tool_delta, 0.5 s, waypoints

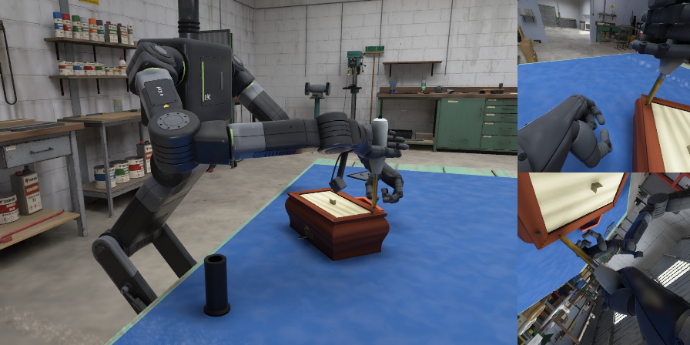R 326 166 871, 99 12 7, -9 20 98, 0, tips 18 67 115, 21 80 126, 4 42 121, -12 59 120, -28 85 109. L 317 325 977, -39 75 -54, -81 0 59, 2, tips 17 -34 106, 18 -59 107, 6 -44 74, -10 -40 66, -22 -39 59. Base. Camera 401, 0 24 97, 100 1 0

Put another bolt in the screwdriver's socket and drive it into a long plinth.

R504500500500500500500t502521486i500494500m501492496r500500500l500498500 L500500500501500500499t500499500i500500500m500500499r500500500l500501500 B500499500
